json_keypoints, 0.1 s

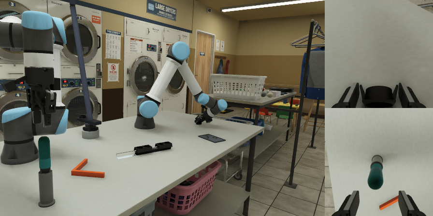R 491 -520 1032, 0 0 -100, -100 1 0, 56. L 304 786 792, -76 30 -57, 36 93 1, 56. Camera 1199 -854 1196, -60 78 -17, 79 62 4
{"right": {"points": [490.8, -519.3, 1152.2, 528.5, -519.9, 1032.2, 452.8, -519.3, 1032.2]}, "left": {"points": [395.7, 750.7, 861.1, 317.8, 821.7, 792.4, 290.6, 750.8, 791.9]}}

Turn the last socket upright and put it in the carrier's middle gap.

{"right": {"points": [490.7, -519.5, 1152.2, 528.5, -520.1, 1032.2, 452.8, -519.5, 1032.2]}, "left": {"points": [395.7, 750.6, 861.1, 314.8, 813.8, 792.3, 293.6, 758.7, 792.0]}}
